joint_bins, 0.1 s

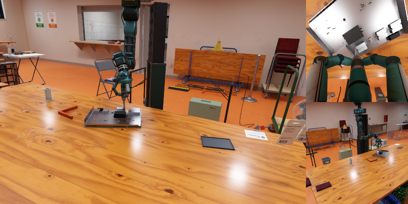R joints -73 3 111 23 -81 145, 148 360 125, 1 0 -100, 36 -93 0, 24, tips 0 -20 136, 19 11 136, -17 10 136. Torso joints 747. Base. Camera 199 1485 494, -19 -92 -34, -98 19 5

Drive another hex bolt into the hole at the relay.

128 128 128 128 128 128 15 128 128 127 128 128 127 128 128 128 128 128 128 128
